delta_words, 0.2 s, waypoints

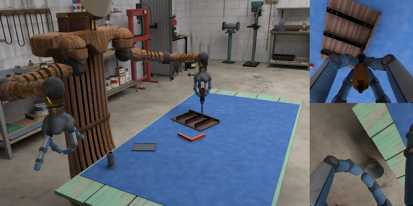R -399 577 1045, 0 100 0, 94 0 -35, 6, tips 0 -13 163, 136 0 166, 0 13 163, -146 0 157. L 339 669 2060, 0 100 -3, -26 3 97, 25, tips 0 21 179, 21 0 178, 0 -23 179, -21 0 178. Base. Camera 866, -1 33 94, 100 3 0

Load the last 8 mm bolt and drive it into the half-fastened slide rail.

R right 0 open 1t500500500i506500495m500499499r500500500 L left 1 down 8 tipaway 0 close 15t503472482i471502482m499538474r527500484 B500500500
